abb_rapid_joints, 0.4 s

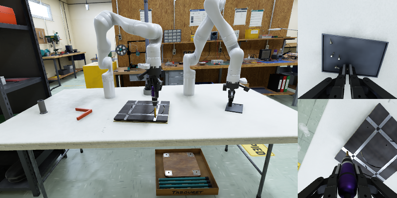R joints 21 52 -43 63 34 76 62, 523 45 168, 0 0 -100, -86 -51 0, 31. L joints -15 37 28 124 -38 28 5, 353 539 30, 0 0 -100, 93 -37 0, 6. Camera 1373 41 430, -94 -3 -33, -2 100 -4
T_ROB_R: MoveAbsJ [20.6,52.1,-43.1,63.1,33.9,76.4,61.5], vmax, fine, tool0;
T_ROB_R: g_MoveTo 30.9;
T_ROB_L: MoveAbsJ [-15.1,37.1,28.2,123.9,-38.1,27.7,4.9], vmax, fine, tool0;
T_ROB_L: g_MoveTo 6.2;

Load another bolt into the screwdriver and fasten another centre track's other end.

T_ROB_R: MoveAbsJ [20.6,52.0,-43.1,63.1,33.9,76.4,61.5], vmax, fine, tool0;
T_ROB_R: g_MoveTo 21.1;
T_ROB_L: MoveAbsJ [-14.5,38.5,29.3,120.2,-37.1,30.3,3.3], vmax, fine, tool0;
T_ROB_L: g_MoveTo 6.0;
